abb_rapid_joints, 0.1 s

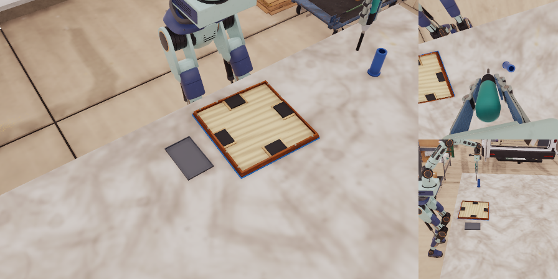R joints -21 35 14 75 -8 72 36, 521 284 276, -2 0 -100, 1 100 -1, 35. Torso joints 344. Base. Camera 1214 -797 1099, -53 34 -78, 56 83 -1
MoveAbsJ [-21.2,34.7,13.8,74.9,-7.9,72.3,35.6], vmax, fine, tool0;
g_MoveTo 35.2;
Set_torso [343.8];
Set_base [0.0,0.0,0.0];

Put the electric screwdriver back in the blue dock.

MoveAbsJ [-25.8,41.2,13.7,63.5,-8.7,76.5,38.6], vmax, fine, tool0;
g_MoveTo 0.5;
Set_base [0.0,-0.2,0.0];
